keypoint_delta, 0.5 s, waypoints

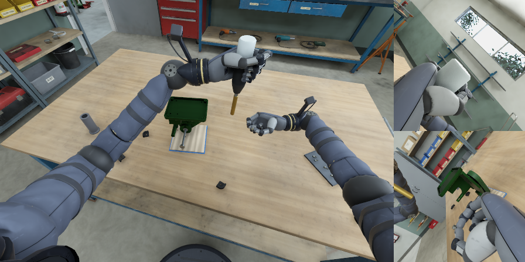R 191 470 392, -76 7 -64, -64 7 77, 0, tips 18 39 106, 19 51 108, 7 45 62, -10 43 56, -22 42 51. L 155 197 342, 75 -8 -65, -63 18 -75, 0, tips 35 -61 105, 20 -36 75, 5 -35 75, -9 -31 72, -21 -28 70. Base. Head 7 50. Camera 637, 0 77 64, 100 0 0

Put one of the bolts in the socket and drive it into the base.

R410480497517435489515432487t502513492i503486490m500500501r500500500l500500500 L500498500500503500500503500t498488493i500492477m499492476r500489475l500490475 B500500500
